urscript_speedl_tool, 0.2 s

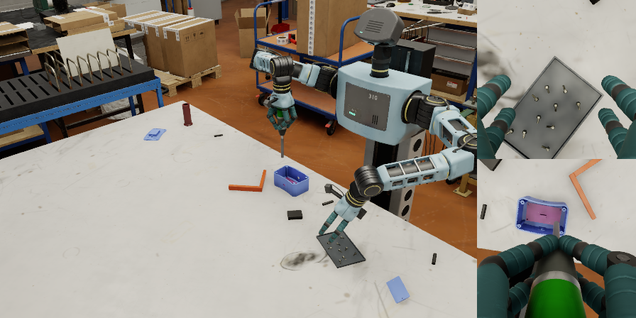R 118 669 1356, 0 100 -1, -74 1 67, 0, tips 20 -5 126, 19 9 129, -19 12 130, -19 -13 130. L 249 853 1006, -32 91 26, 59 -2 81, 84, tips 19 50 131, 19 -51 131, -19 -51 131, -19 52 131. Base. Camera 929, -3 51 86, 100 6 0

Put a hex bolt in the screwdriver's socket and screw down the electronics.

speedl(in_tool([0.000, 0.000, 0.000, 0.00, 0.00, 0.00]), a=5) # right
rq_move(255) # right
set_thumb([0.000, 0.000, 0.000]) # right
set_index([0.000, 0.000, 0.000]) # right
set_middle([0.000, 0.000, 0.000]) # right
set_ring([0.000, 0.000, 0.000]) # right
speedl(in_tool([-0.028, 0.025, 0.012, 0.11, -0.29, -0.43]), a=5) # left
rq_move(112) # left
set_thumb([0.000, -0.034, -0.050]) # left
set_index([0.000, 0.029, -0.045]) # left
set_middle([0.000, 0.033, -0.046]) # left
set_ring([0.000, -0.027, -0.025]) # left
set_base([0.000, 0.000, 0.00])
